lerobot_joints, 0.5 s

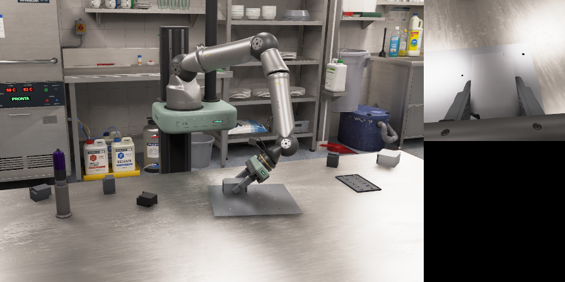R joints -38 68 -18 90 -24 59 -32, 494 57 28, -17 -75 -64, -98 22 0, 49. Torso joints 579. Base. Camera 1759 -452 595, -91 30 -29, 31 95 2
{"j1.pos": -37.7, "j2.pos": 68.3, "j3.pos": -18.1, "j4.pos": 90.5, "j5.pos": -23.6, "j6.pos": 58.8, "j7.pos": -32.4, "grip.pos": 45, "t1.pos": 579.2, "forward.pos": 0.0, "left.pos": 0.0, "turn_left.pos": 0.0}

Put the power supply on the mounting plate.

{"j1.pos": -37.7, "j2.pos": 68.4, "j3.pos": -18.1, "j4.pos": 90.4, "j5.pos": -23.6, "j6.pos": 58.8, "j7.pos": -32.4, "grip.pos": 56, "t1.pos": 579.1, "forward.pos": 0.0, "left.pos": 0.0, "turn_left.pos": 0.0}
